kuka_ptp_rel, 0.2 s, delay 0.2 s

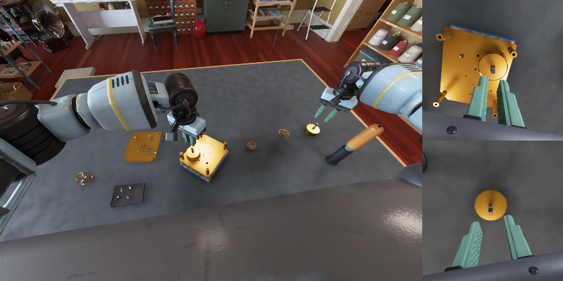R joints 95 57 -82 53 -94 80 -141, 548 -569 106, 0 0 -100, 70 72 0, 32. L joints 103 14 -90 90 -98 87 -145, 477 14 148, 0 -1 -100, 66 75 -1, 14. Torso joints 449. Camera 160 -11 593, 57 -9 -82, -15 -99 0

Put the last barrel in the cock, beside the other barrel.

R: PTP_REL {A1 -0.37, A2 0.08, A3 -0.01, A4 0.16, A5 0.03, A6 -0.37, A7 0.08}
R: GRIP(27.7)
